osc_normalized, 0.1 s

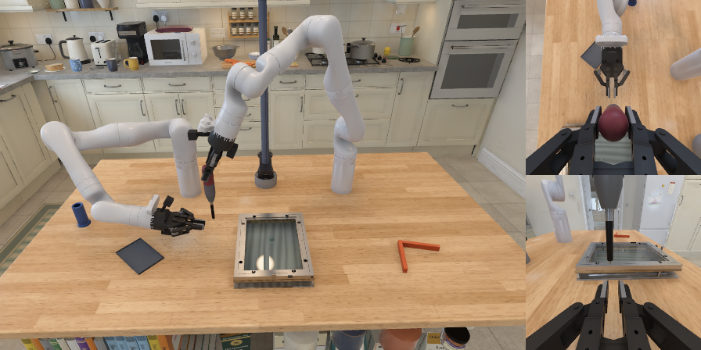R 380 -243 83, 4 98 -17, 100 -4 0, 14. L 377 -187 290, -2 -43 -90, -100 4 0, 34. Camera 1246 -21 798, -86 1 -52, 2 100 -2

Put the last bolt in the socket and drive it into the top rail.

[0.018, -0.045, 0.059, -0.115, -0.005, -0.001, 0.16, -0.032, 0.088, 0.022, -0.001, -0.001, -0.028, 0.99]
